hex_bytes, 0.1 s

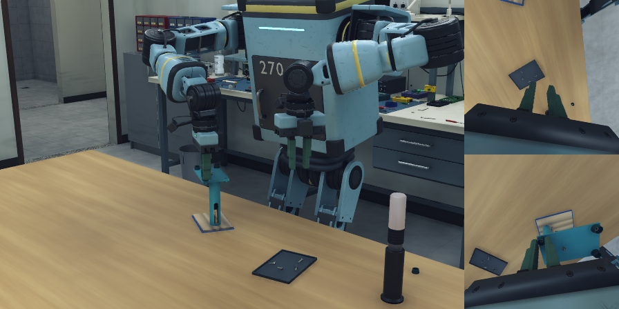R -76 491 1581, 0 100 0, -25 0 97, 14. L 154 418 1424, 0 100 0, 97 0 25, 24. Base. Camera 650, 0 27 96, 100 1 0

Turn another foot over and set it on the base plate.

800800800800800800BC2800800800800800800C92800800800
